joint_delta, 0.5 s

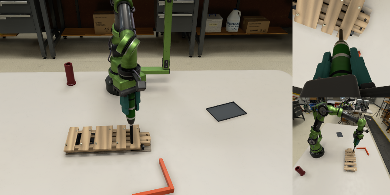R joints -10 23 -4 86 -22 83 128, 448 54 195, 1 0 -100, -56 83 0, 31. Camera 1177 86 723, -83 2 -56, 3 100 0

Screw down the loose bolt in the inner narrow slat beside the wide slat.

R500504500505502494502469
